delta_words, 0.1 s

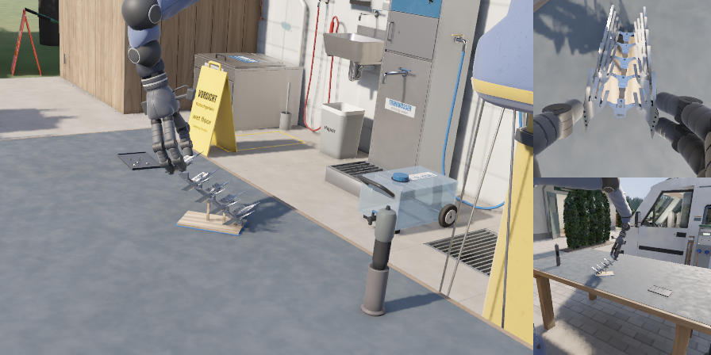R -164 498 1558, 36 93 -4, -18 3 -98, 77, tips 0 -53 176, 15 44 178, -15 47 178. Base. Camera 657, 3 32 95, 100 -8 0

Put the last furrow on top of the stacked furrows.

R down 1 tipleft 1 close 15t500521497i500483498m500482498 B500500500
